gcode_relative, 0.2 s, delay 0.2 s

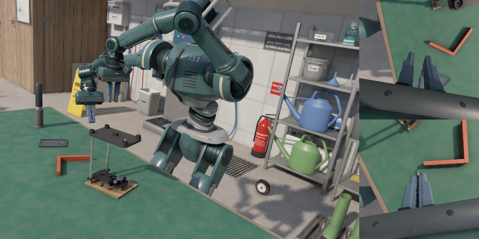R 375 -234 917, 17 51 -84, 95 -31 0, 2. L 358 -123 1035, 1 1 -100, 96 -26 0, 16. Base. Camera 1056 824 1348, -73 -62 -30, -67 73 13

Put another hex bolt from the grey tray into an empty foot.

T1 G91 G1 X-5.3 Y23.0 Z15.1 A12.9 B-3.3 C0.3 S5.5
